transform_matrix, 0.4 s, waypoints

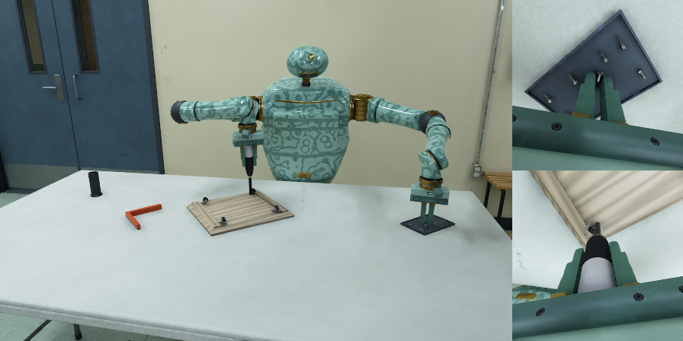R 402 -219 152, -2 2 -100, 26 -97 -2, 31. L 605 382 15, 0 0 -100, -30 -96 0, 9. Base. Camera 1825 -62 578, -95 -9 -30, -8 100 -2
right matrix: 0.965 0.261 -0.024 0.402 0.261 -0.965 0.018 -0.219 -0.018 -0.024 -1.000 0.152; gripper: 0.031
left matrix: 0.955 -0.295 0.004 0.605 -0.295 -0.955 0.002 0.382 0.003 -0.003 -1.000 0.015; gripper: 0.009
base: 0.000 0.000 0.000

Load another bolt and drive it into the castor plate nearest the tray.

right matrix: 0.965 0.260 -0.028 0.403 0.261 -0.965 0.019 -0.219 -0.022 -0.026 -0.999 0.149; gripper: 0.000
left matrix: 0.955 -0.295 0.003 0.605 -0.295 -0.955 0.002 0.382 0.002 -0.003 -1.000 0.014; gripper: 0.010
